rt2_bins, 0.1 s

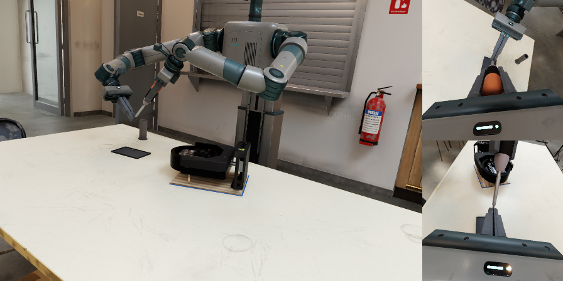R 647 -200 165, 0 76 -65, 100 0 1, 2. L 648 -97 271, 0 -65 -76, -84 -41 36, 35. Base. Camera 1597 917 475, -78 -57 -26, -60 79 8

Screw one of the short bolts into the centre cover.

0 128 128 128 128 128 128 255 128 127 127 128 128 128 204 128 128 128
